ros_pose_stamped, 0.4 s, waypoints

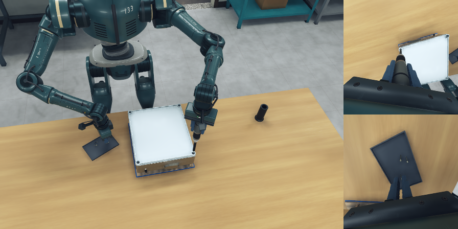R 410 -120 801, 0 0 -100, -96 -29 0, 8. L 600 256 1054, 0 0 -100, -49 -87 0, 30. Base. Camera 1211 -20 1978, -60 16 -79, 21 98 4
right_pose: {position: {x: 0.4101, y: -0.1199, z: 0.8008}, orientation: {x: -0.802, y: 0.597, z: 0.000, w: 0.000}}
right_gripper: {position: 0.0082}
left_pose: {position: {x: 0.5997, y: 0.2559, z: 1.0538}, orientation: {x: -0.967, y: 0.253, z: 0.000, w: 0.000}}
left_gripper: {position: 0.0299}
base: {forward: 0.0000, left: 0.0000, turn_left: 0.000}

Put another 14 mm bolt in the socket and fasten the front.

right_pose: {position: {x: 0.4099, y: -0.1200, z: 0.8010}, orientation: {x: -0.802, y: 0.598, z: 0.001, w: 0.001}}
right_gripper: {position: 0.0091}
left_pose: {position: {x: 0.6003, y: 0.2572, z: 1.0525}, orientation: {x: -0.965, y: 0.261, z: 0.000, w: 0.002}}
left_gripper: {position: 0.0000}
base: {forward: 0.0000, left: -0.0001, turn_left: 0.000}
